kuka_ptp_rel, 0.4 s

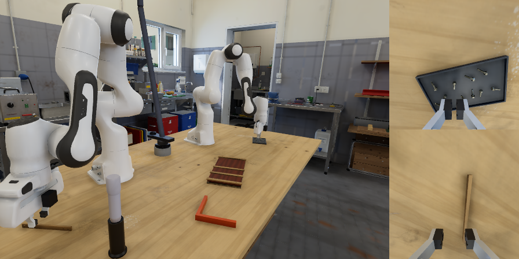R joints -29 17 -31 154 35 15 -126, 213 -727 56, 0 0 -100, -54 84 0, 31. L joints -65 17 16 154 -25 11 -17, 349 632 43, 0 0 -100, -13 99 0, 6. Camera 904 -931 464, -57 79 -23, 81 59 2

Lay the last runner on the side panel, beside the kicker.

R: PTP_REL {A1 -8.17, A2 4.28, A3 10.18, A4 -0.50, A5 10.31, A6 -4.48, A7 -8.57}
L: GRIP(8.0)
